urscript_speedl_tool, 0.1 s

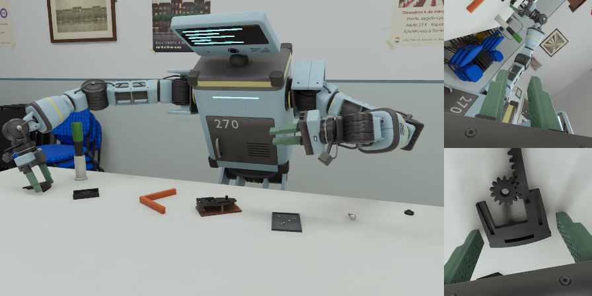R -622 378 1202, 36 93 2, -6 0 100, 85. L 144 163 948, -91 15 39, -32 -85 -41, 24. Base. Camera 397, 0 20 98, 100 0 0

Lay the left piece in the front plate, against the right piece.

speedl(in_tool([0.000, -0.005, 0.000, 0.00, 0.04, 0.00]), a=5) # right
rq_move(140) # right
speedl(in_tool([0.000, 0.000, 0.000, 0.00, 0.00, 0.00]), a=5) # left
rq_move(199) # left
set_base([0.000, 0.000, 0.00])
